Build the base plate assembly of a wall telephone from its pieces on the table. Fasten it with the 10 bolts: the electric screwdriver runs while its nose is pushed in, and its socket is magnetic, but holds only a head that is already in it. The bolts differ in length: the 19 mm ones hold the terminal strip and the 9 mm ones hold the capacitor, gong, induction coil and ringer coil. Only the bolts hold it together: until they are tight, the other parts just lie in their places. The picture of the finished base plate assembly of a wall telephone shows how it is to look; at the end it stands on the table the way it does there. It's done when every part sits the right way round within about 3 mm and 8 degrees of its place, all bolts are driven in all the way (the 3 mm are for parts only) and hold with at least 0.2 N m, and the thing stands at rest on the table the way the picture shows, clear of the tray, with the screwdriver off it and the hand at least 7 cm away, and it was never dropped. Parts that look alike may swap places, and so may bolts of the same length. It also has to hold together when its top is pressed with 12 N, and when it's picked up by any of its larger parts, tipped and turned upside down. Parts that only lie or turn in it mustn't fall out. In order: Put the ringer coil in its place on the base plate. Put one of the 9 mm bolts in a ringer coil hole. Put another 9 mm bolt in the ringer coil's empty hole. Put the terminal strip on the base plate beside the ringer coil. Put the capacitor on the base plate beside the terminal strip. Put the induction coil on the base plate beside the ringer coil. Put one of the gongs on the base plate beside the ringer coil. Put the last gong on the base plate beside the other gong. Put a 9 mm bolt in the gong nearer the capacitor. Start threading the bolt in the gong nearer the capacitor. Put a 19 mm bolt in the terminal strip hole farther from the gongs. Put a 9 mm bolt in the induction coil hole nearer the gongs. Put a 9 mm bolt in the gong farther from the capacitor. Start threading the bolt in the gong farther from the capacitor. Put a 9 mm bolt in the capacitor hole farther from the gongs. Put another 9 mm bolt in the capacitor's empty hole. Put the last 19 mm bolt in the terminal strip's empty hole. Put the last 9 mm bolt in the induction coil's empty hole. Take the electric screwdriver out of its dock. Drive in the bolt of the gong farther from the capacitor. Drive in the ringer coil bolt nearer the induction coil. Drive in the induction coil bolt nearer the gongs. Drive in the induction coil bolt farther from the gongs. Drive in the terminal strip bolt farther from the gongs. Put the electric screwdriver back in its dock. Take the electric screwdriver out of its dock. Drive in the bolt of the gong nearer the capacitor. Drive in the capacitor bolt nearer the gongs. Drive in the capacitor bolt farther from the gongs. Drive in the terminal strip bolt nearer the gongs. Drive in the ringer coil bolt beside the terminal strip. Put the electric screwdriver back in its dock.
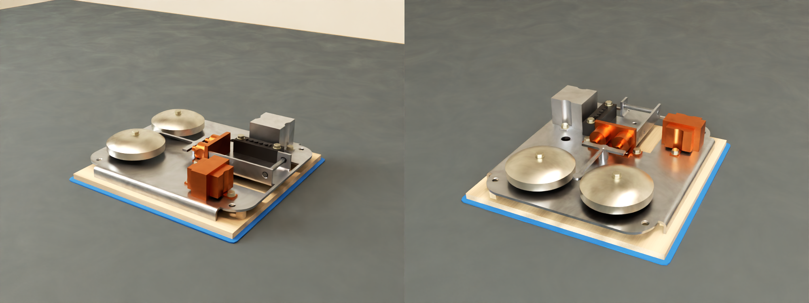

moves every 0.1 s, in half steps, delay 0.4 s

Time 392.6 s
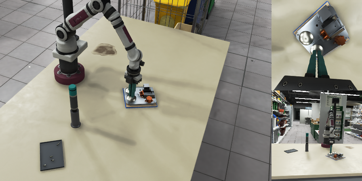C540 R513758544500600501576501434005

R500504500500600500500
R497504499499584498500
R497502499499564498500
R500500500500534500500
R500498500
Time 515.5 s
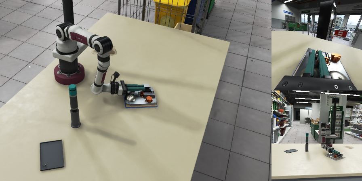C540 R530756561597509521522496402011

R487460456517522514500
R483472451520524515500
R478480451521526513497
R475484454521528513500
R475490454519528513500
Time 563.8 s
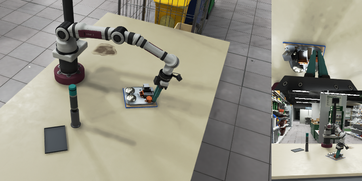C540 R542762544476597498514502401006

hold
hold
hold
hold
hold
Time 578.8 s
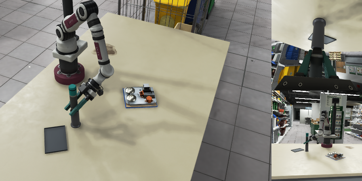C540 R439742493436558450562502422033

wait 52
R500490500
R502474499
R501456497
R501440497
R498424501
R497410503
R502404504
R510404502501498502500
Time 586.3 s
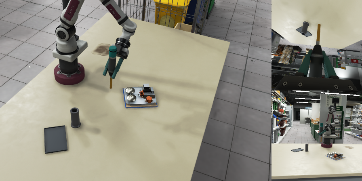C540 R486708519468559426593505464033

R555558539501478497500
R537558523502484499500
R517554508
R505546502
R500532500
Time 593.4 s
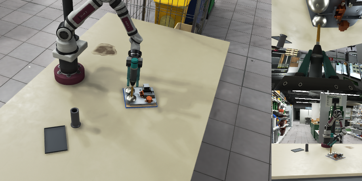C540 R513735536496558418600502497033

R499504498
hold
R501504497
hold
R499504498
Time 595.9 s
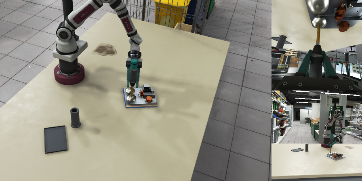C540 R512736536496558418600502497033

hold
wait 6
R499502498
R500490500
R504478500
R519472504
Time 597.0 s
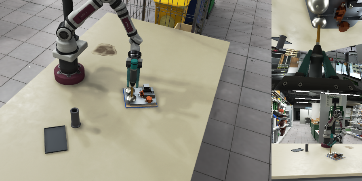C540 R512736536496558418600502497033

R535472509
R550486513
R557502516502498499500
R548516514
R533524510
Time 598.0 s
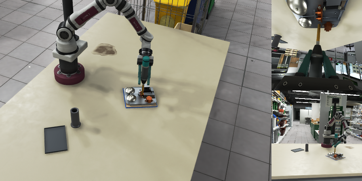C540 R527734540496558418600502497033

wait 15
R500500500
R498502501
R500504500
R500504500
R499504498
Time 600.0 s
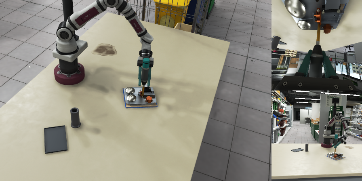C540 R527736540497558419600502497033

hold
R499502498
R499502498
R499502498
R502502499
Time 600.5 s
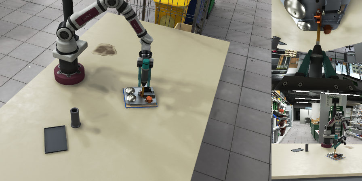C540 R527738539497558419600502497033

R502504499
R500506500
hold
R500504500
hold
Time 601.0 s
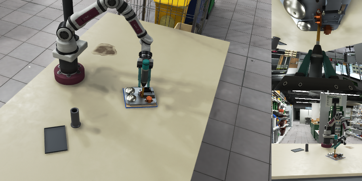C540 R527738539496559419600502497033

R499504498
hold
R499506498
hold
R501506497
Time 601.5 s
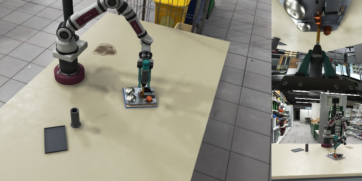C540 R527739539496559419600502497033

hold
hold
hold
hold
R499504498
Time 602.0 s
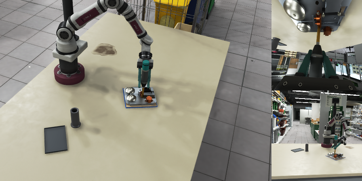C540 R527739539496559419600502497033

hold
hold
hold
hold
hold
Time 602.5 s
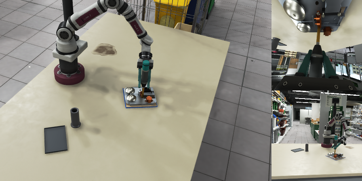C540 R527739539496559419600502497033

hold
R499506498
hold
hold
hold
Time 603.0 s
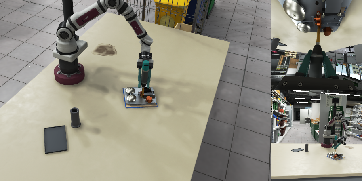C540 R527739539496559419600502497033

hold
hold
hold
hold
hold
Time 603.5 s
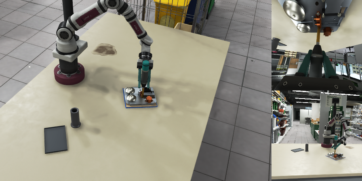C540 R527740540497559419600501497033

R501506497
hold
R501506497
hold
hold
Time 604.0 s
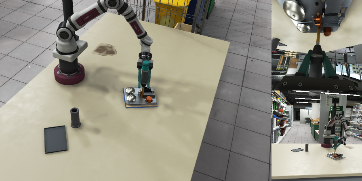C540 R527740540497559419600501497033

hold
hold
R499506498
hold
hold
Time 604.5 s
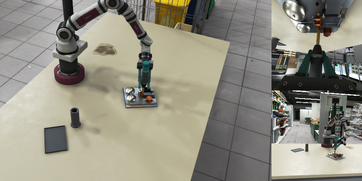C540 R527740539497559419600502498033

hold
hold
hold
hold
R501502497
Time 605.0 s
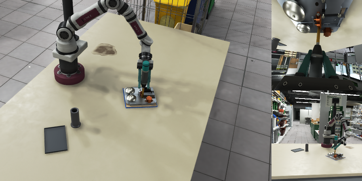C540 R527740539496559419600502497033

R498492496
R498480496
R500464496
R503454492
R514468476
R522490466
R517510475
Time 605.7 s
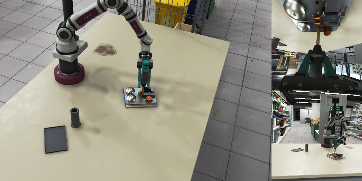C540 R527738539497559419600501497033

R510522489
R504522498
R500516500
R501508502
hold
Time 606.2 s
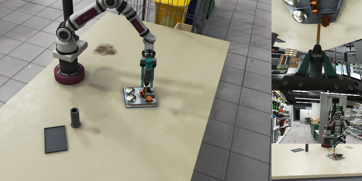C540 R530733533496559419600502496033

hold
hold
hold
hold
hold
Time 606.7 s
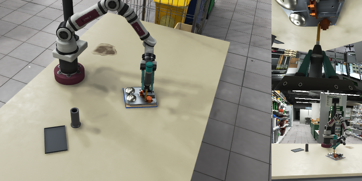C540 R531737533497558419600502497033

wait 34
R499500498
R501504497
hold
R500502500
hold
R500500500
R502502499
R501502497
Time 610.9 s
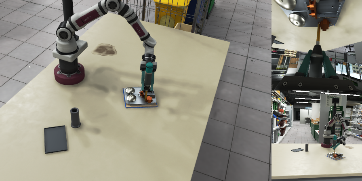C540 R531738533496558419600502497033

R501502497
hold
R501504497
R499504498
R500504500
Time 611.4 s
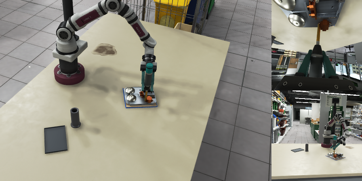C540 R531738533497559419600502497033

R501504502
hold
R500504500
R500506500
R500506500
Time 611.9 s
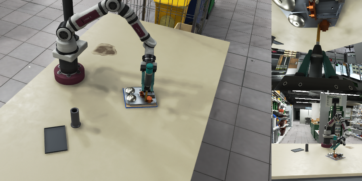C540 R531739533496559419600502497033

R499506498
hold
hold
R501504497
hold
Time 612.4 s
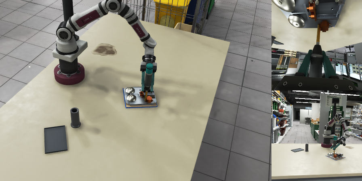C540 R531739533496559419600502497033

hold
hold
R499504498
hold
hold
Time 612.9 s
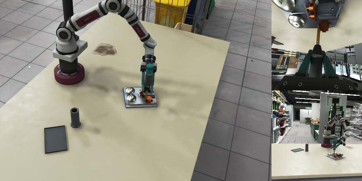C540 R531740533496559419600502497033

R499504498
hold
hold
R499506498
hold
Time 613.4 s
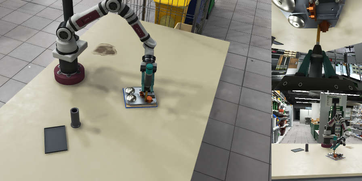C540 R531740533496559419600502497033

hold
R501504497
hold
hold
hold
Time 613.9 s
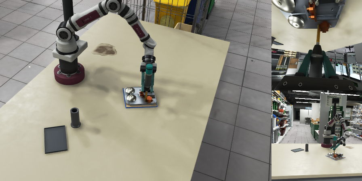C540 R531740533497559419600502497033

hold
R499504498
hold
hold
R499504498
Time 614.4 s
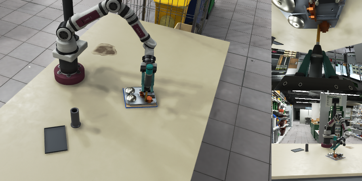C540 R531740533496559419600502497033

hold
hold
hold
hold
hold
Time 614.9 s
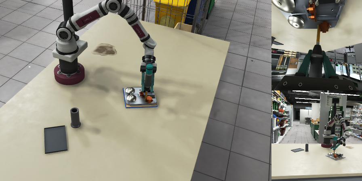C540 R531740533496559419600502497033

hold
hold
hold
hold
R501502497
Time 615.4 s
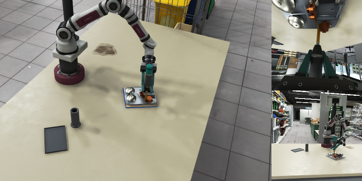C540 R531740533496559419600502497033

R499492498
R499478498497500499500
R502460499
R509448500
R532464503
R553490505
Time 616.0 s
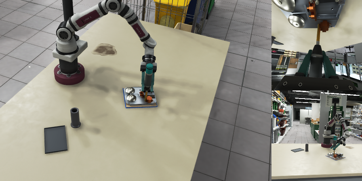C540 R531739533497559419600501497033

R546512506
R528522505
R514522502
R503518501
hold
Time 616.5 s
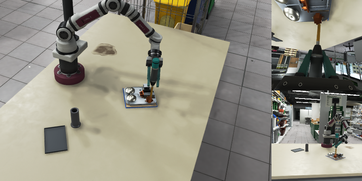C540 R539732533496558419600502496033

hold
R500500500
hold
hold
hold
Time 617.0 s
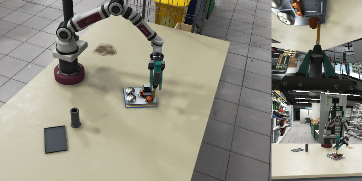C540 R541736534497558419600502497033

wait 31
R498500501
R496502500
R496502500
R496504502
R499504503
R498504501
R500502500
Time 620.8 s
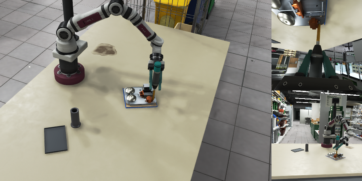C540 R541737534497558419600501497033

R500502500
hold
R497504499
R497506499
hold
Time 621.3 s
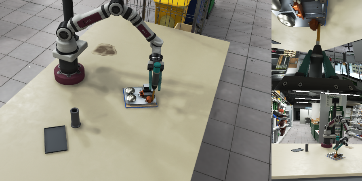C540 R540738534497558419600501497033

R500506500
R500506500
R500506500
R500506500
R500508500
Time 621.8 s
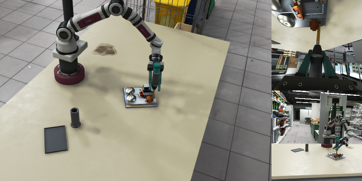C540 R540738534497558419600501497033

hold
hold
hold
R498504501
hold
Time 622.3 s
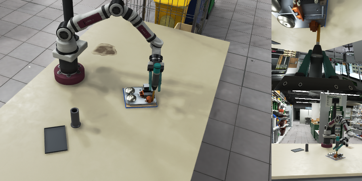C540 R540739534497558419600502497033

R499506498
R501506497
hold
hold
R499506498
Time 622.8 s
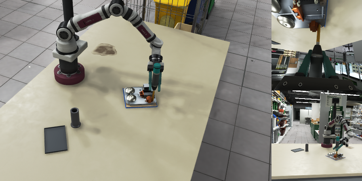C540 R540739534497558419600501497033

hold
hold
hold
hold
hold
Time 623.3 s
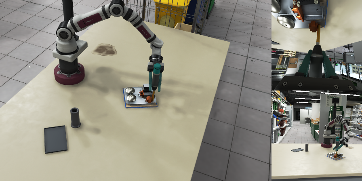C540 R541740534497558419600502497033

hold
hold
hold
R500504500
hold
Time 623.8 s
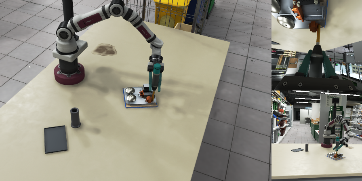C540 R540740534497559419600502497033

hold
R498504501
R498506501
hold
R499506498
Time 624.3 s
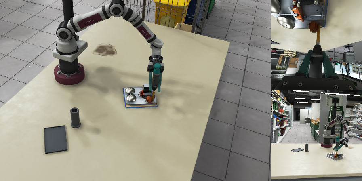C540 R541740534497558419600502497033

hold
hold
hold
hold
hold
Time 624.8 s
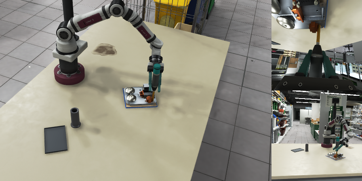C540 R540740534497558419600501497033

hold
hold
hold
hold
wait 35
R499498498
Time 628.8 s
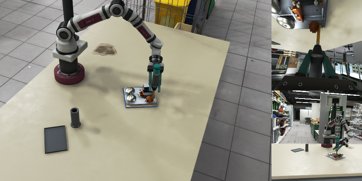C540 R540740534497558419600501497033

R499486498
R498472501
R497454503
R496456521
R492470552
R493480569
R492488567
R494498555
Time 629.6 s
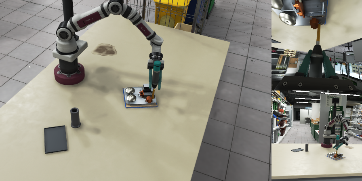C540 R540734535497558419600501497033

R495510539
R496516521
R498516510
R499512503
hold
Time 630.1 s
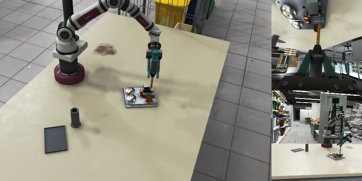C540 R538730550497558418600501497033

hold
hold
hold
hold
hold
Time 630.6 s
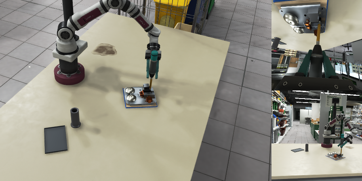C540 R537733553497558419600502497033

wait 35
R501500502
R502502504
R502504504
R502504504
R501504502
hold
R500502500
R500502500
R500502500
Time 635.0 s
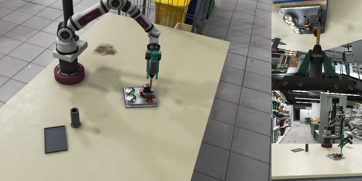C540 R538734553497558419600502497033

R498504501
hold
R500504500
hold
hold
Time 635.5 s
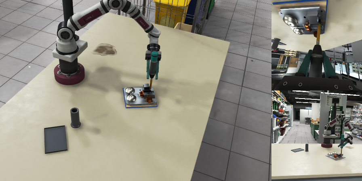C540 R538735553497558419600502497033

R501504497
R501506497
hold
R502506499
hold
